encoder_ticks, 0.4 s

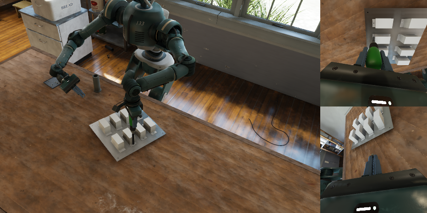R joints 55 27 -64 66 -59 67 -58, 514 -24 77, -15 88 -46, 92 -4 -39, 2. L joints 96 55 -96 72 -86 90 -8, 535 406 178, 0 0 -100, -42 -91 0, 35. Torso joints 354. Base. Camera 1138 1023 1091, -58 -44 -68, -65 76 5
2669,2357,1323,2800,1380,2806,1384,2,3140,2678,950,2867,1066,3067,1957,35,354,0,0,2048

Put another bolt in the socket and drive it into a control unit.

2604,2199,1421,2662,1447,2822,1046,0,3135,2679,949,2869,1066,3060,1957,0,353,0,0,2048
